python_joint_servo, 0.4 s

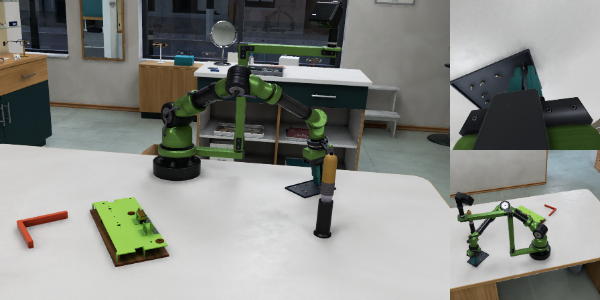R joints -49 58 57 92 -71 61 -108, 14 502 20, -8 15 -99, -55 82 17, 11. Camera 1586 345 612, -95 -10 -31, -12 99 4
arm.servo_j([-0.856, 1.010, 0.998, 1.604, -1.240, 1.060, -1.884])
arm.gripper.move(0.011)

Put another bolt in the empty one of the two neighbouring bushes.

arm.servo_j([-0.860, 1.010, 0.990, 1.611, -1.250, 1.044, -1.865])
arm.gripper.move(0.000)
